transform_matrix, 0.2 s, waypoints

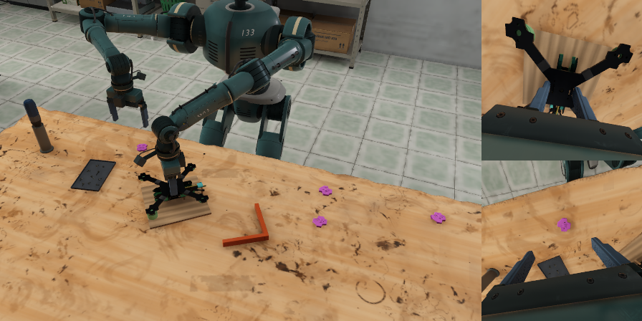R 399 -270 131, 0 1 -100, 0 100 1, 110. L 586 -19 67, 0 -2 -100, -79 -61 1, 44. Base. Camera 1361 481 905, -73 -26 -63, -34 94 0
right matrix: -1.000 0.001 -0.001 0.399 0.001 1.000 0.006 -0.270 0.001 0.006 -1.000 0.131; gripper: 0.110
left matrix: 0.609 -0.793 0.003 0.586 -0.793 -0.609 -0.016 -0.019 0.014 0.007 -1.000 0.067; gripper: 0.044
base: 0.000 0.000 0.000

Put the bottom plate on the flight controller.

right matrix: -1.000 -0.001 -0.003 0.399 -0.001 1.000 0.004 -0.270 0.003 0.004 -1.000 0.132
left matrix: 0.609 -0.793 0.005 0.587 -0.793 -0.609 -0.005 -0.021 0.007 -0.001 -1.000 0.063; gripper: 0.034
